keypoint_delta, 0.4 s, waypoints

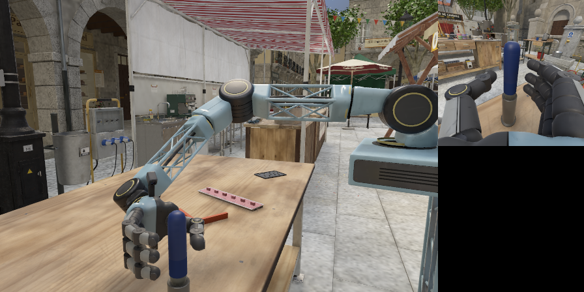R -78 258 476, 49 0 -87, -87 0 -49, 59, tips 0 -42 176, 30 40 178, 0 40 178, -30 40 178. Base. Camera 1177, 0 16 99, 100 0 0

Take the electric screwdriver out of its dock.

R504500496504500502496500498t500500500i500500500m500500500r500500500 B500500500
